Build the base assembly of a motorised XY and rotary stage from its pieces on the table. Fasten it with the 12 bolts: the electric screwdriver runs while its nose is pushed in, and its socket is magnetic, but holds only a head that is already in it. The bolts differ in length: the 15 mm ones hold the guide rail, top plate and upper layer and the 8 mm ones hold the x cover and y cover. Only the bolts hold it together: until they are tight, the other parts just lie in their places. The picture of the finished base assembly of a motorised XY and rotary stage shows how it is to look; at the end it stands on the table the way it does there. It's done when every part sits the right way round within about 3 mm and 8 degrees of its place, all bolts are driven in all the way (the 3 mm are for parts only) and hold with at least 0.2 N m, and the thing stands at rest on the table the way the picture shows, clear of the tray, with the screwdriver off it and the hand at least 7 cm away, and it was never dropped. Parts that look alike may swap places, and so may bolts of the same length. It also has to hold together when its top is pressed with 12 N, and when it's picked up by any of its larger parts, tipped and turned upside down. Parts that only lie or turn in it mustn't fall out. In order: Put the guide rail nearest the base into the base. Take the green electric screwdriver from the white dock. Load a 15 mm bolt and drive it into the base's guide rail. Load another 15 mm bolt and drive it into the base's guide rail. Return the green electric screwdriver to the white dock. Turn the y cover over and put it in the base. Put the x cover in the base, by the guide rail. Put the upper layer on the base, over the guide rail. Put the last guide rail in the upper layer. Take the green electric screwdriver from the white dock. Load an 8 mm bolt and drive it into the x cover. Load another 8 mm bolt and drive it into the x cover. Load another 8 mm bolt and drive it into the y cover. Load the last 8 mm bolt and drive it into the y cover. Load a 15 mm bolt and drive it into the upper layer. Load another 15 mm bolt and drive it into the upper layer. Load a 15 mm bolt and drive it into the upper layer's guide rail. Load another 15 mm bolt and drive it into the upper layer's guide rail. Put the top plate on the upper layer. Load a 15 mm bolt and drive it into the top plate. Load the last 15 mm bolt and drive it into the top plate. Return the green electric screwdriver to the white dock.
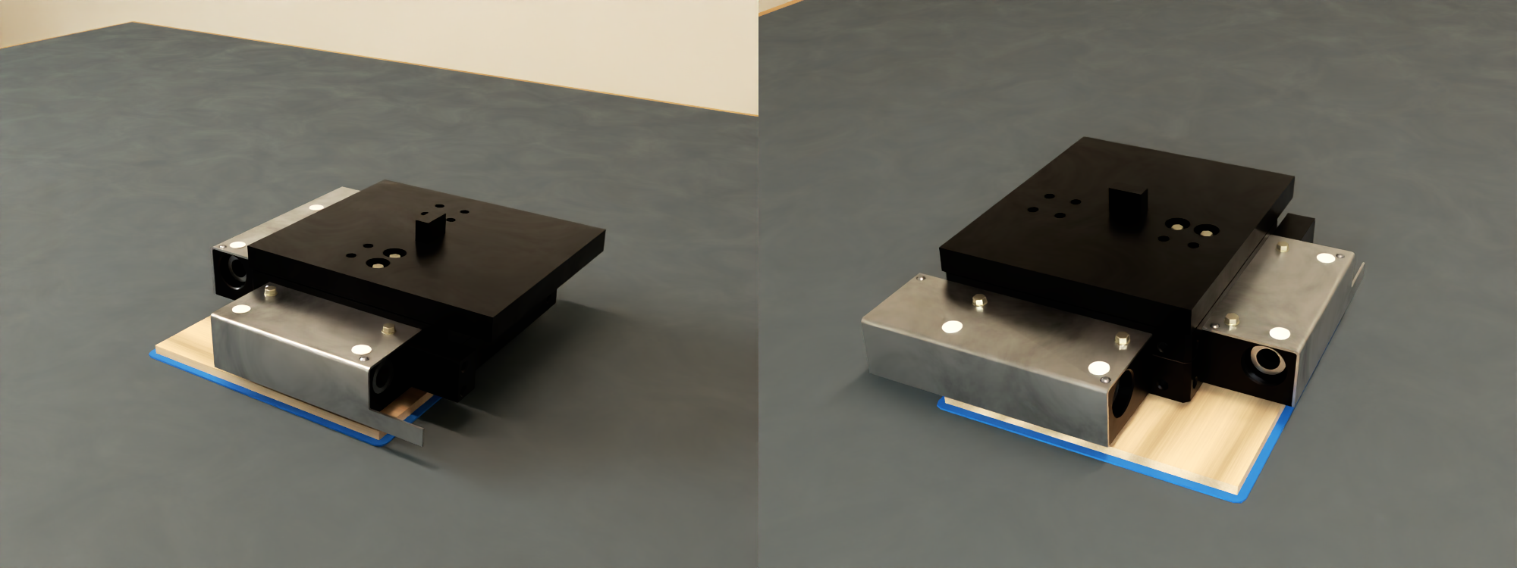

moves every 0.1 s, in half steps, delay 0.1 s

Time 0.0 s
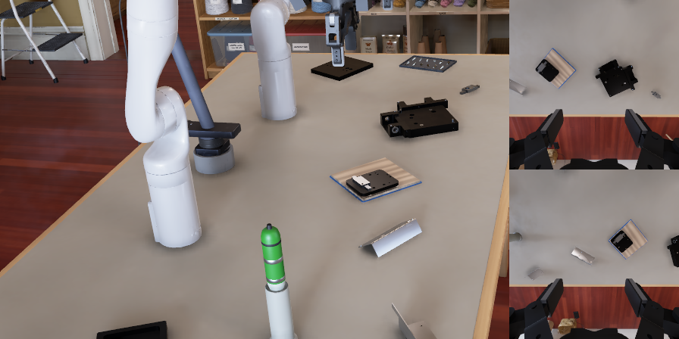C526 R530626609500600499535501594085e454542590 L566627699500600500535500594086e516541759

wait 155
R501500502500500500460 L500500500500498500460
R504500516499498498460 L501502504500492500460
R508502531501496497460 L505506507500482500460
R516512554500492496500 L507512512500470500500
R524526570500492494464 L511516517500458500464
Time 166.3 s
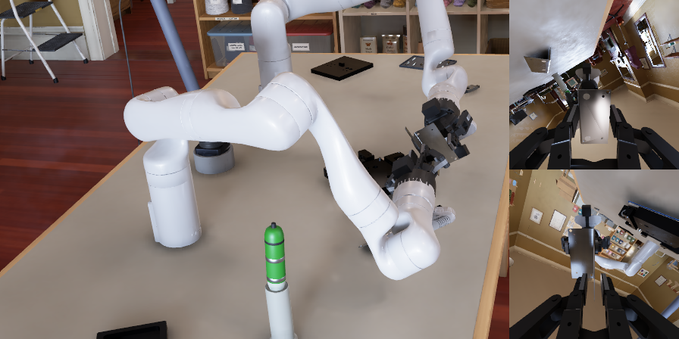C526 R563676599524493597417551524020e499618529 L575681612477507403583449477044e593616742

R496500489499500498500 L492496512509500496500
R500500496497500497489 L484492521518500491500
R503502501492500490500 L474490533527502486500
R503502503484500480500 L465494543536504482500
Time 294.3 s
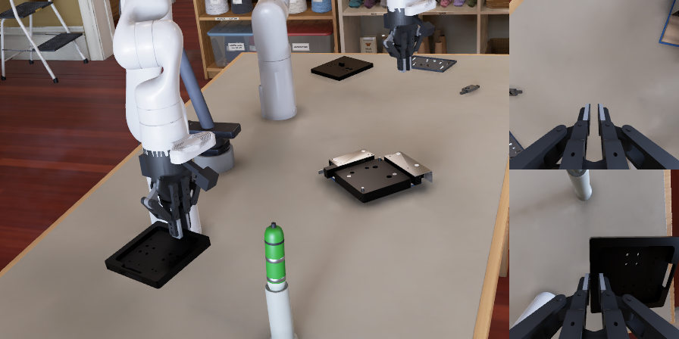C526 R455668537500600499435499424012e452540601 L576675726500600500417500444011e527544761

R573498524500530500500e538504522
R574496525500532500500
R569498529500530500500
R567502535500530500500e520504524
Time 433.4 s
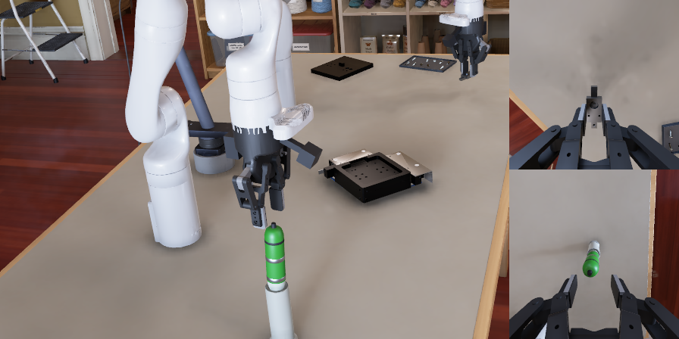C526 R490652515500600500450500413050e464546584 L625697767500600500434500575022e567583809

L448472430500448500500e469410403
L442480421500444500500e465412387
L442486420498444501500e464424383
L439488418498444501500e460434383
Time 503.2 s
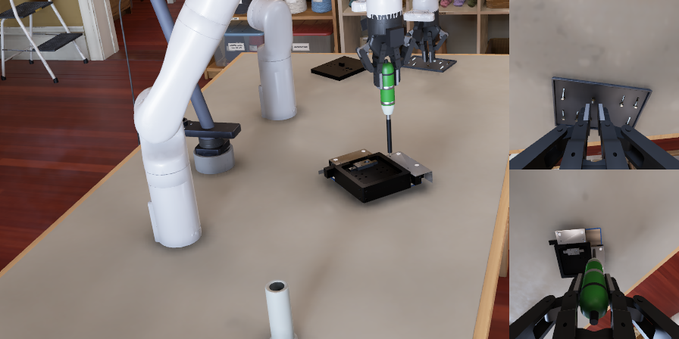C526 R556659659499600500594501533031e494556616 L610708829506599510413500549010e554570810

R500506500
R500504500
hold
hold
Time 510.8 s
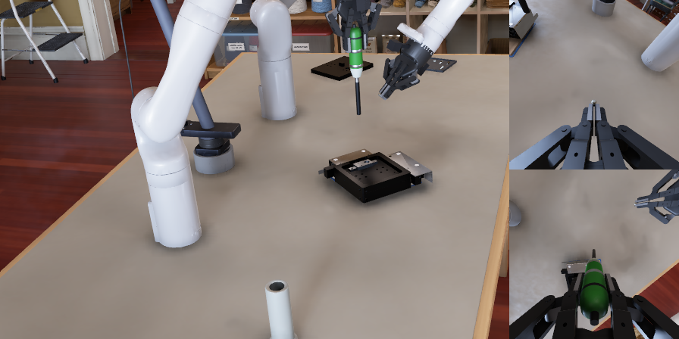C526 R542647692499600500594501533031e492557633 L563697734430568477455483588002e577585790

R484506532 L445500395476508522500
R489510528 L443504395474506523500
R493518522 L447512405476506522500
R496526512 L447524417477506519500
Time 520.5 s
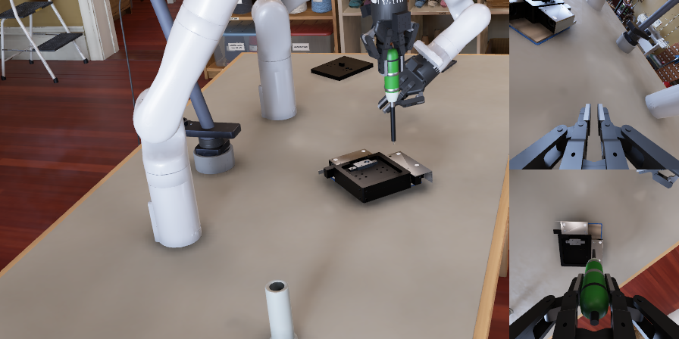C526 R560651649499600500592500540031e494556610 L564700726423557470437443553010e584592778

R519534459498510501500 L536492561545466500500
R509528479 L534494562543466501500
R503520490499502498500 L534496562543464501500
R501512497 L535498564543462501500
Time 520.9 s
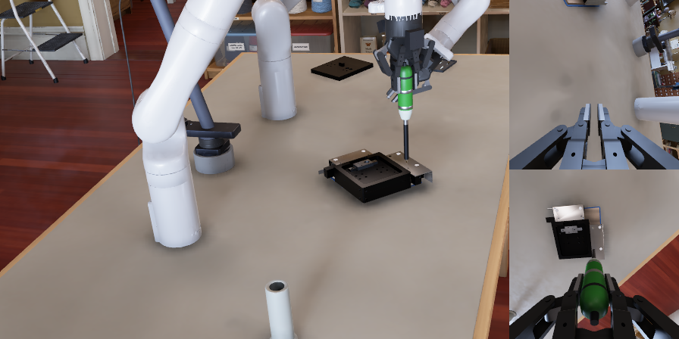C526 R563657641499600500594501534031e496557608 L571699739430565472429431516010e580585778

L537498563540462500500
R501500502 L537496563540462500500
L536496566540460500500
L534496566538460498500
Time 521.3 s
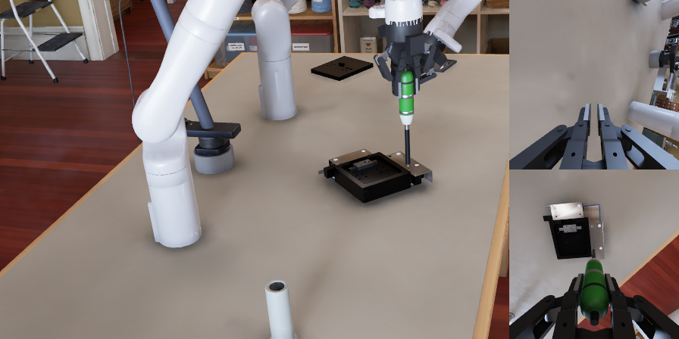C526 R563658641499600500594501533031e496557608 L578698750437572473430431480010e577581778

L533498569536458499500e488484492
L535496568536458499500
L534498566535456497500
L531498565533456498500
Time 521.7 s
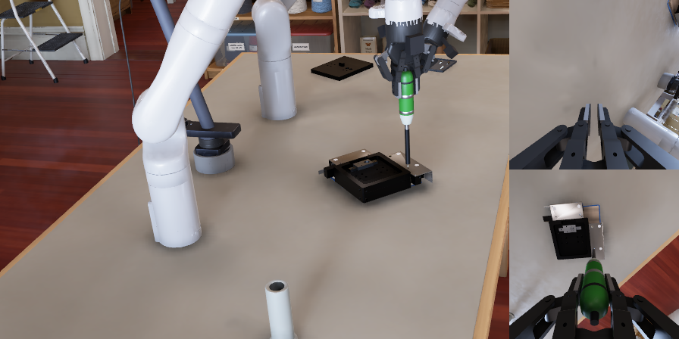C526 R563658641499600500594501533031e496557608 L585698765445580475442442443010e575578777

L530498568532454499500
L529498566531454497500
L529500566530452495500
L527500567528452496500
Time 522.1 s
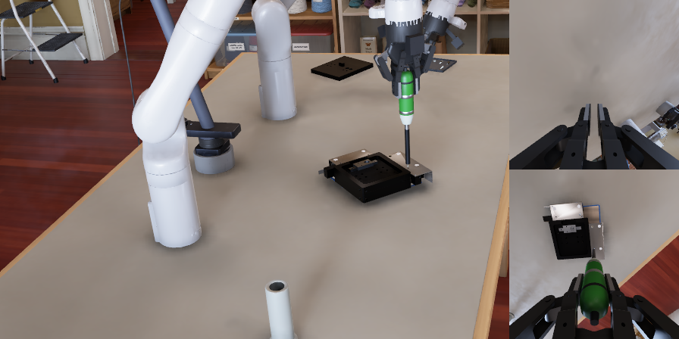C526 R563658641499600500594501533031e496557608 L592697780455587478469462413010e573575777

L526502569526452496500
L526500567526450496500
L523500566525450497500
L524502568522450496500
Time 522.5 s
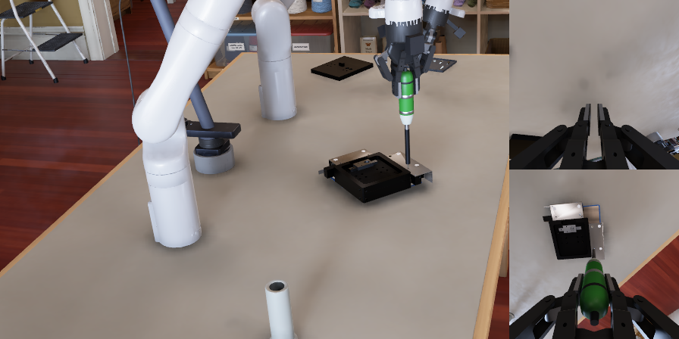C526 R563658641499600500594501533031e496557608 L598697794465591481502480402010e572575779

L523504571521448494500
L524504570521448494500
L524502568519448495500
L521504567517448494500
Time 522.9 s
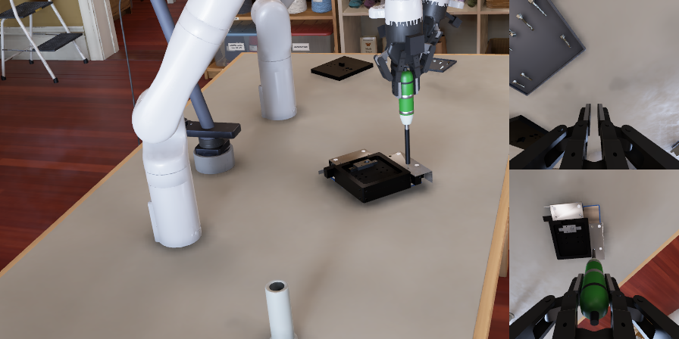C526 R563658641499600500594501533031e496557608 L603698809475595483538494408010e573577782

L520508569517446494500
L517508568514446492500
L516510565512448491500
L511510569512448491500
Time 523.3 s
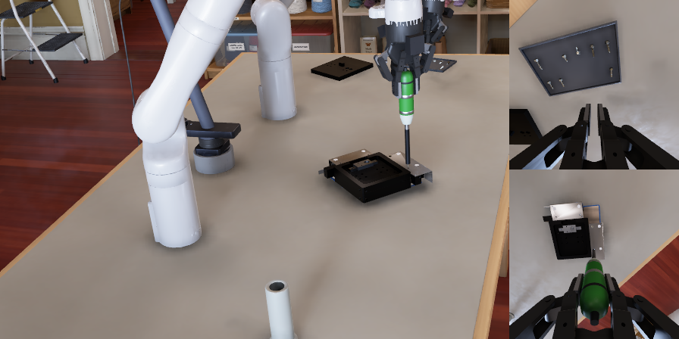C526 R563658642499600500594501533031e496557608 L606699821484598485567500426010e573578785

L514514559510450492500
L510518548507460495500
L507522536505472496500
L505524519503484497500
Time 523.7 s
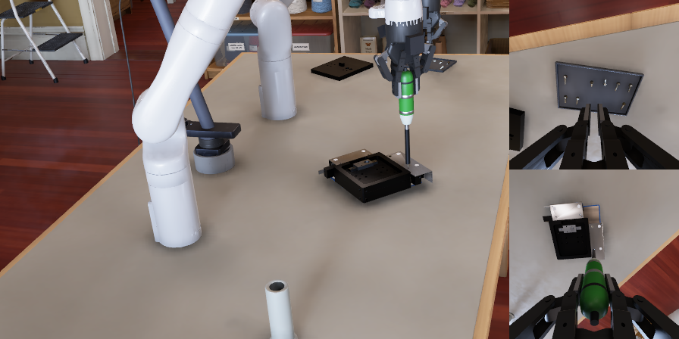C526 R563658641499600500594501533031e496557608 L609702834493599488588501453010e574581790

L502526510
L501524502
L501518497
L502510499
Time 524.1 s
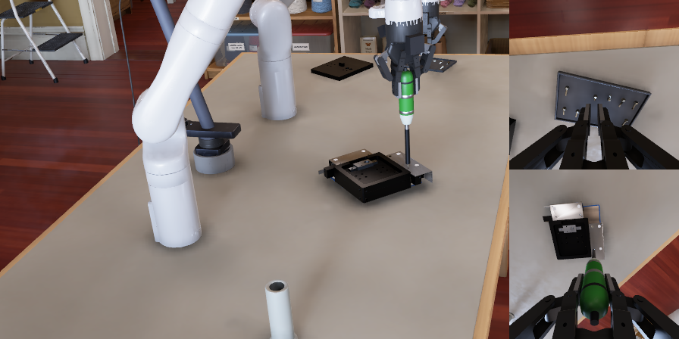C526 R563658642499600500594501533031e496557608 L609707836495599488592500460010e576584792

L499506498
hold
hold
hold
hold
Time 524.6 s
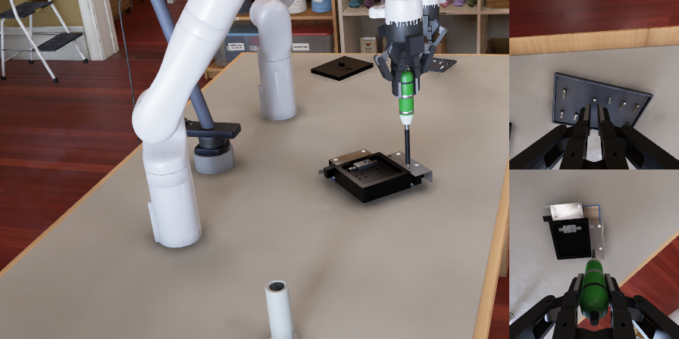C526 R563658641499600500594501533031e496557608 L609708836495599489592500460010e576584792

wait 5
R500500500
R499502503
hold
R500504500
R502504499
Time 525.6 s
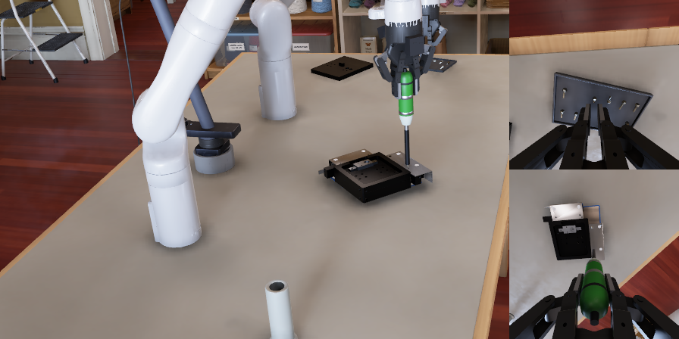C526 R563659642500600500594501533031e496557608 L609708836495599489592500460010e576584792

R499504498
R500502500
R500502500
hold
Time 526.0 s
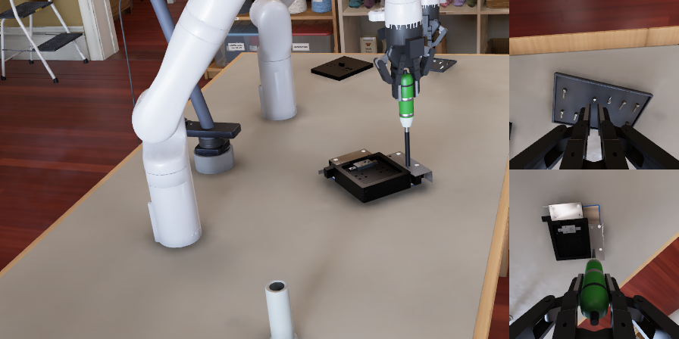C526 R563660642500600500594500533031e496557608 L609708836495599489592500460010e576584792

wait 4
R500502500
R500506500
R500512500
R500518500
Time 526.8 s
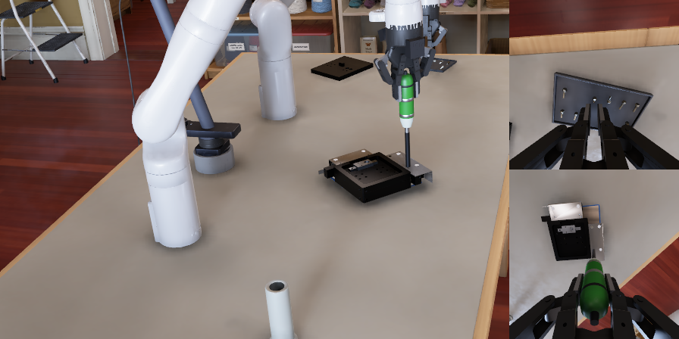C526 R563660642499600500594501533031e497557608 L609708836495599489592500460010e576584792

hold
R499514498
R499514498
hold
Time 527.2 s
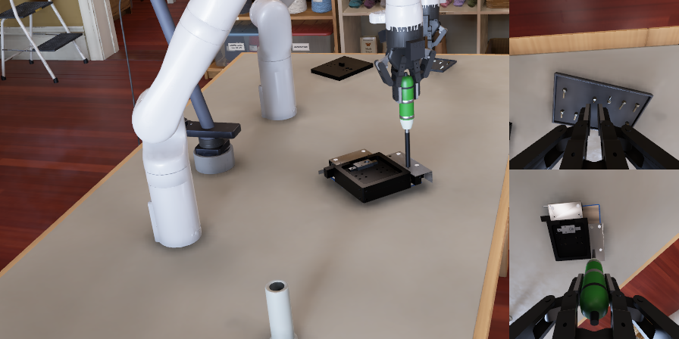C526 R563661642499600500594501533031e497558608 L609708836495599489592500460010e576584792

hold
hold
hold
hold
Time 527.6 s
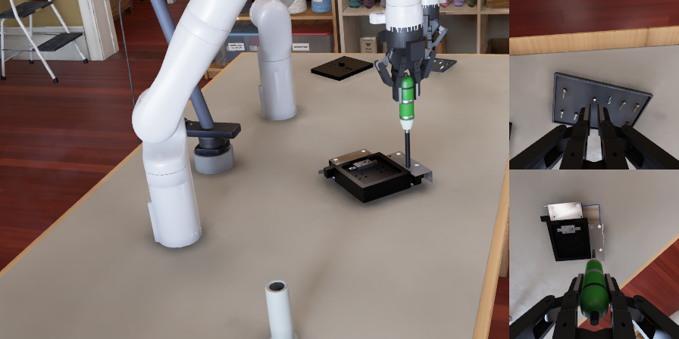C526 R564661642499600500594501533031e497558608 L609708836495599489592500460010e576584792

R498514501
hold
R500514500 L499504498
R499514498 L499508498e506506493
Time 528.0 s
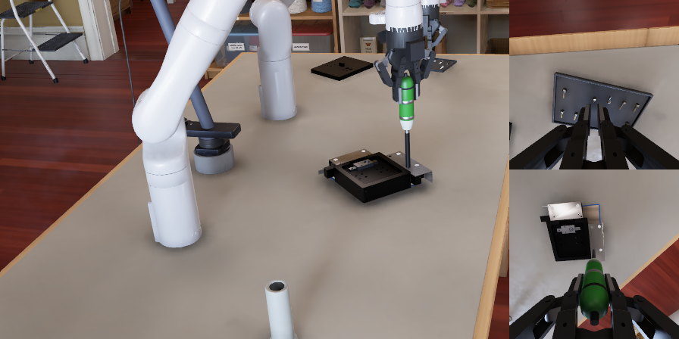C526 R563662642499600499594501533031e497558608 L609709836495599489592500460010e576584792

R499516498 L500510496
L501508497
L500506500
L501506502
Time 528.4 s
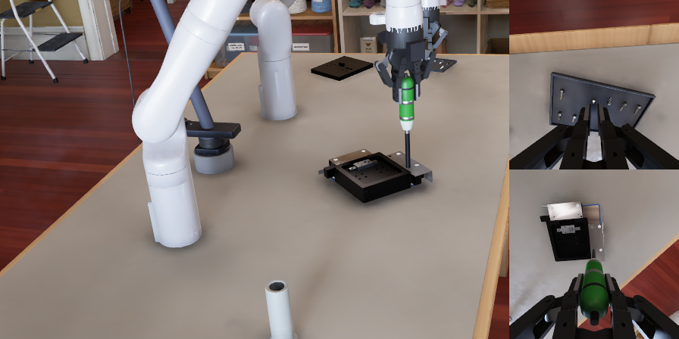C526 R564662642499600500594501533031e497558608 L609710836495599489591500460010e577585791

L500504500
R499516498 L500502500
L500502500
hold
